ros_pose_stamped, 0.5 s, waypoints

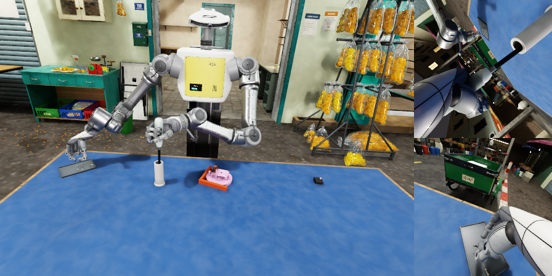R 495 -566 49, 31 2 -95, -3 -100 -4, 0, tips 18 38 122, 19 63 124, 7 47 80, -11 43 71. L 630 -172 242, 97 -26 -5, 26 96 13, 0, tips 18 -47 133, 18 -60 134, 6 -44 82, -10 -40 78. Base. Camera 1391 39 628, -90 -1 -43, -3 100 5
right_pose: {position: {x: 0.4948, y: -0.5663, z: 0.0486}, orientation: {x: -0.987, y: 0.020, z: -0.158, w: 0.015}}
right_gripper: {position: 0.0003}
right_thumb: {thumb_x: 0.0177, thumb_y: 0.0384, thumb_z: 0.1219}
right_index: {index_x: 0.0188, index_y: 0.0630, index_z: 0.1238}
right_middle: {middle_x: 0.0071, middle_y: 0.0468, middle_z: 0.0802}
right_ring: {ring_x: -0.0106, ring_y: 0.0433, ring_z: 0.0711}
left_pose: {position: {x: 0.6301, y: -0.1720, z: 0.2422}, orientation: {x: 0.141, y: 0.712, z: -0.043, w: 0.686}}
left_gripper: {position: 0.0000}
left_thumb: {thumb_x: 0.0180, thumb_y: -0.0469, thumb_z: 0.1331}
left_index: {index_x: 0.0176, index_y: -0.0598, index_z: 0.1342}
left_middle: {middle_x: 0.0065, middle_y: -0.0441, middle_z: 0.0820}
left_ring: {ring_x: -0.0103, ring_y: -0.0400, ring_z: 0.0778}
base: {forward: 0.0000, left: 0.0000, turn_left: 0.000}

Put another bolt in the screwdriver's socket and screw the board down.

right_pose: {position: {x: 0.4946, y: -0.5663, z: 0.0486}, orientation: {x: -0.987, y: 0.020, z: -0.158, w: 0.015}}
right_gripper: {position: 0.0000}
right_thumb: {thumb_x: 0.0179, thumb_y: 0.0382, thumb_z: 0.1220}
right_index: {index_x: 0.0187, index_y: 0.0626, index_z: 0.1235}
right_middle: {middle_x: 0.0070, middle_y: 0.0463, middle_z: 0.0800}
right_ring: {ring_x: -0.0106, ring_y: 0.0433, ring_z: 0.0718}
left_pose: {position: {x: 0.6814, y: -0.1774, z: 0.3475}, orientation: {x: 0.108, y: 0.721, z: -0.013, w: 0.685}}
left_thumb: {thumb_x: 0.0179, thumb_y: -0.0499, thumb_z: 0.1322}
left_index: {index_x: 0.0180, index_y: -0.0562, index_z: 0.1330}
left_middle: {middle_x: 0.0065, middle_y: -0.0448, middle_z: 0.0773}
left_ring: {ring_x: -0.0104, ring_y: -0.0430, ring_z: 0.0703}
base: {forward: 0.0000, left: -0.0001, turn_left: 0.000}
